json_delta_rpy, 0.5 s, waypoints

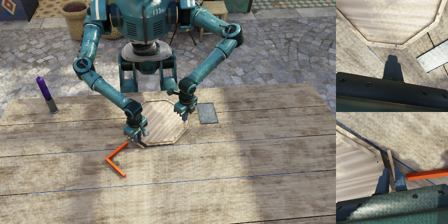R 545 -70 46, 0 0 -100, 73 -69 0, 14. L 491 162 113, 0 0 -100, -64 77 0, 0. Base. Camera 1291 6 1064, -66 6 -75, 9 100 0

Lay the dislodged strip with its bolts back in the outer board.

{"right": {"position": {"x": 2.1, "y": 1.3, "z": -32.1}, "rotation": {"roll": 0.1, "pitch": 0.1, "yaw": 0.5}}, "base": {"forward": -0.1, "left": 0.1, "turn_left": 0.0}}
